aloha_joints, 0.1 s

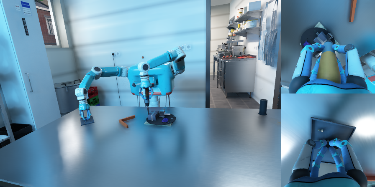R joints 95 53 -117 55 -52 61 92, 608 -390 15, 4 6 -100, -13 99 5, 13, tips 0 -14 122, 13 0 122, 0 12 122, -12 0 122. L joints 118 36 -107 73 -57 76 -39, 540 103 169, 1 3 -100, 0 -100 -3, 27, tips 0 22 122, 20 0 122, 0 -18 122, -19 0 122. Torso joints 328. Base. Camera 1597 447 483, -91 -33 -24, -32 94 -9
[2.063, 0.620, -1.865, 1.276, -0.991, 1.324, -0.673, 0.21, 0.000, 0.022, 0.122, 0.020, 0.000, 0.122, 0.000, -0.018, 0.122, -0.019, 0.000, 0.122, 1.656, 0.919, -2.045, 0.962, -0.914, 1.066, 1.600, 0.10, 0.000, -0.014, 0.122, 0.013, 0.000, 0.122, 0.000, 0.012, 0.122, -0.012, 0.000, 0.122, 0.328, 0.000, 0.000, 0.000]

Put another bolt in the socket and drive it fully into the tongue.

[2.062, 0.620, -1.865, 1.276, -0.991, 1.323, -0.674, 0.10, 0.002, -0.010, 0.100, -0.022, 0.004, 0.084, 0.009, 0.018, 0.093, 0.016, 0.005, 0.097, 1.652, 0.917, -2.044, 0.961, -0.912, 1.065, 1.598, 0.07, 0.000, -0.015, 0.123, 0.015, 0.000, 0.123, 0.000, 0.015, 0.123, -0.015, 0.000, 0.123, 0.328, 0.000, 0.000, 0.000]
